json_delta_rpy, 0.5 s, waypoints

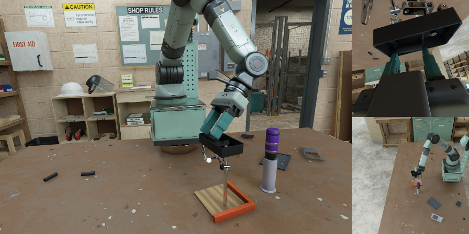R 421 60 221, 24 -61 -76, 96 27 9, 48. Camera 917 -73 391, -97 7 -24, 8 100 -4

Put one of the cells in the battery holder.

{"arm": {"position": {"x": -0.7, "y": 0.4, "z": -3.2}, "rotation": {"roll": -0.9, "pitch": 3.0, "yaw": 0.0}, "grip": 0.40}}
